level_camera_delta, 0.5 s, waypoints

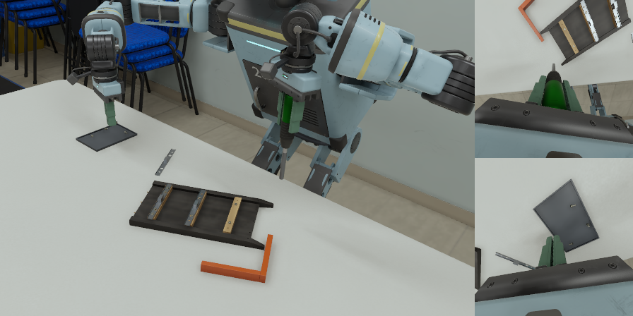R -307 633 1258, 9 99 -6, -50 9 86, 2. L 142 445 933, 0 100 0, -53 0 85, 31. Base. Camera 1461, 4 50 87, 100 -8 0

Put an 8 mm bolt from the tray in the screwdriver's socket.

R605450447478565421498 L418482575500500500469
